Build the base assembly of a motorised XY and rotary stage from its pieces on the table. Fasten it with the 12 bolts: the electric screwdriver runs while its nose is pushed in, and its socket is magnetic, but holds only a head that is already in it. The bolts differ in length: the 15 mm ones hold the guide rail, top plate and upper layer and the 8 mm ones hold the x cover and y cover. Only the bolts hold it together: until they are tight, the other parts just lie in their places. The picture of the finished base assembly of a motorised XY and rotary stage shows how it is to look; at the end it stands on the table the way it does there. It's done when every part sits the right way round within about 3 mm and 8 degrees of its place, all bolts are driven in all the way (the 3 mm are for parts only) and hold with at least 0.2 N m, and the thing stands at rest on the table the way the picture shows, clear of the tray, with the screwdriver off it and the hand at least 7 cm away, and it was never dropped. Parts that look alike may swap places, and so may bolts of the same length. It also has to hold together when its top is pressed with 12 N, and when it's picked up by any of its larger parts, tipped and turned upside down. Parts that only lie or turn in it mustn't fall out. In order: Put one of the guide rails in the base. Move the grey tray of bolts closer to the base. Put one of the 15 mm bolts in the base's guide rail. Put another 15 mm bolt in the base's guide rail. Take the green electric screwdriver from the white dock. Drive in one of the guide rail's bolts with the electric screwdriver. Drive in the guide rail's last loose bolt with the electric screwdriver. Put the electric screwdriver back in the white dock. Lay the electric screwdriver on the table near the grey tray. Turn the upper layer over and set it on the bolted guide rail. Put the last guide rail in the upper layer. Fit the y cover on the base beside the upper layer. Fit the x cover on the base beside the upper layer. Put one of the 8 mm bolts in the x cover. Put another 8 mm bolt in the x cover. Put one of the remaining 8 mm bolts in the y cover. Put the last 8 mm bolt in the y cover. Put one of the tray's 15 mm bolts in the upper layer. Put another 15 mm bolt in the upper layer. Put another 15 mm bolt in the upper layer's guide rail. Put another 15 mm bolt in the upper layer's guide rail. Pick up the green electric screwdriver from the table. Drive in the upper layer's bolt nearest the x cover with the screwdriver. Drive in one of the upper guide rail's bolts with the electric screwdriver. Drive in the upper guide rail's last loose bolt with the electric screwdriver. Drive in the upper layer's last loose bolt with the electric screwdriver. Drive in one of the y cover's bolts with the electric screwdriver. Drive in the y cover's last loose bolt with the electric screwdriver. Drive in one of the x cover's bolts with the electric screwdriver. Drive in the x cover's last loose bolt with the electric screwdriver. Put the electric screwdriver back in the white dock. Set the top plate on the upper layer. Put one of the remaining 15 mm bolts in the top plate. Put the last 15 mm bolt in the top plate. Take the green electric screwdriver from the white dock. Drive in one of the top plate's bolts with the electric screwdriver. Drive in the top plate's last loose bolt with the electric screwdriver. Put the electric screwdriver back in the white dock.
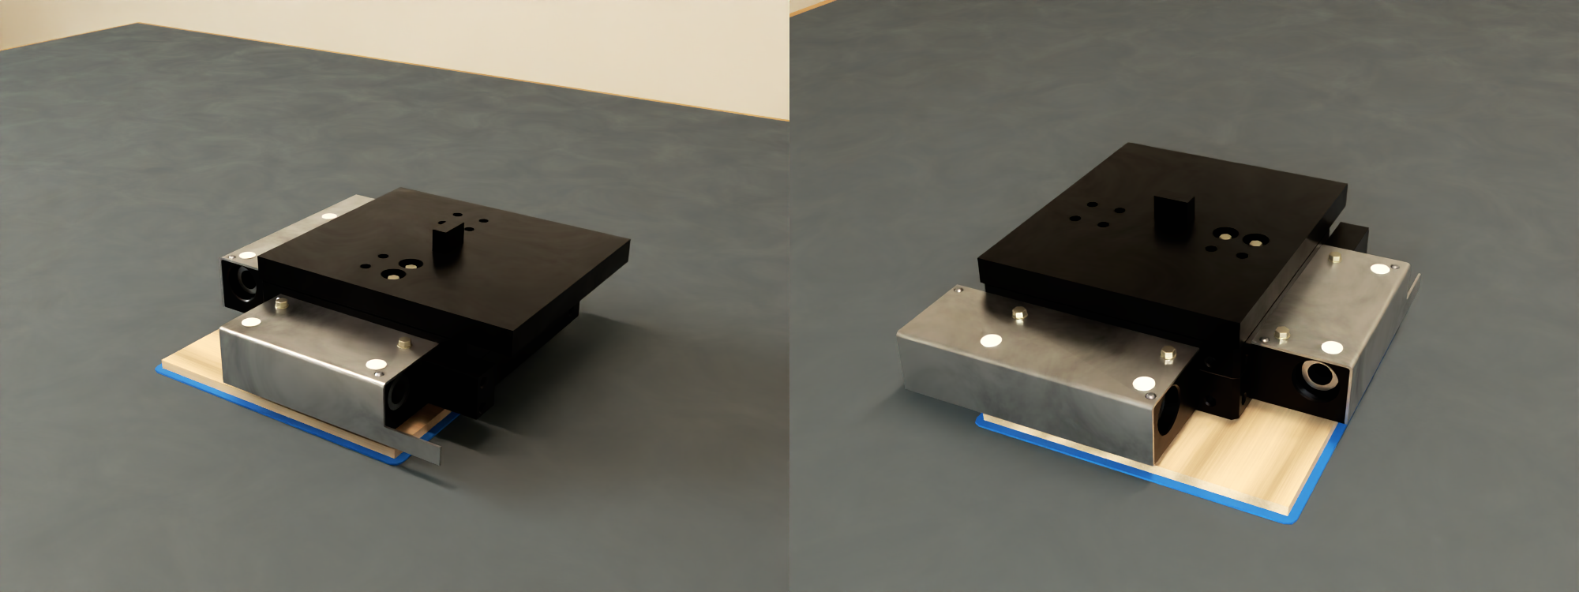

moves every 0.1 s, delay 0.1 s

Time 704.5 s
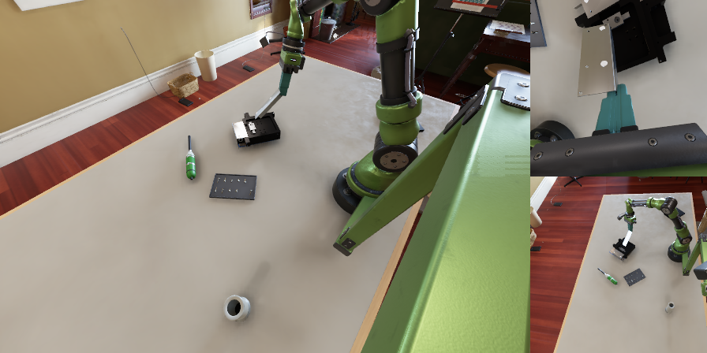C554 R516592408480596481491518598000e547511349

R493509522501497518500
R493509522500497518500
R492509521500497518500
R492510521501497518500
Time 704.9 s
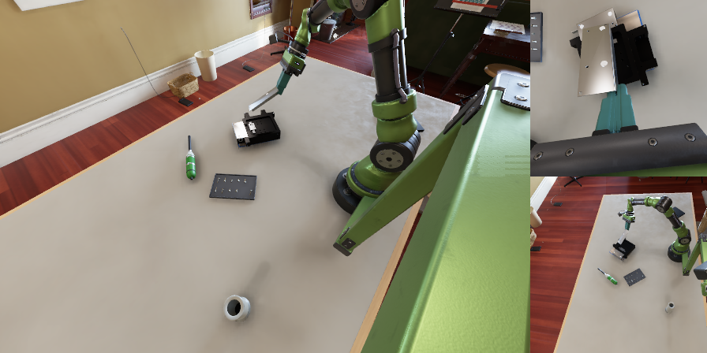C554 R512596418456587479482514597000e548515360

R493511521502497518500
R494513521501498518500
R494518520501498518500
R494523519502498517500
